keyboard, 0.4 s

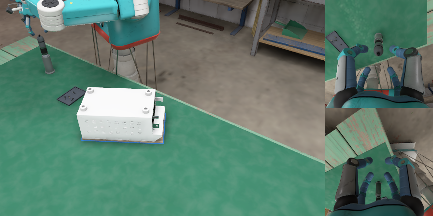R -703 659 1499, 0 100 0, 96 0 -27, 42, tips 0 -28 124, 27 0 123, 0 28 123, -27 0 123. L -566 615 1249, 0 100 0, -97 0 24, 66, tips 0 40 123, 39 0 123, 0 -39 123, -39 0 123. Base. Camera 848, 0 66 75, 100 0 0

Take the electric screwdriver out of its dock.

L> f39
